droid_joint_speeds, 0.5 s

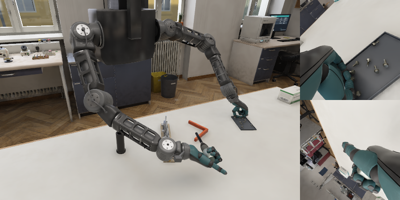R joints 39 8 -50 49 139 -28 63, 689 56 182, 41 76 50, 37 36 -86, 0, tips 66 95 80, 21 35 70, 5 31 63, -11 34 68. L joints 21 75 -63 87 23 -45 102, 430 593 -1, 0 1 -100, -62 -78 0, 0, tips 18 -40 106, 19 -55 108, 6 -44 74, -10 -40 66. Torso joints 415. Base. Camera 997 -493 685, -74 49 -46, 55 84 1

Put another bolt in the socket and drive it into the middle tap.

[0.00, 0.00, 0.00, 0.00, 0.00, 0.00, 0.00, 1.00, 0.000, 0.000, 0.000, 0.000, 0.000, 0.000, 0.000, 0.000, 0.000, 0.000, 0.000, 0.000, 0.00, 0.00, 0.00, 0.00, 0.00, 0.00, 0.00, 1.00, 0.005, -0.032, -0.023, 0.007, 0.027, -0.023, 0.000, 0.000, -0.005, 0.000, 0.000, -0.009, 0.000, 0.000, 0.000, 0.000]
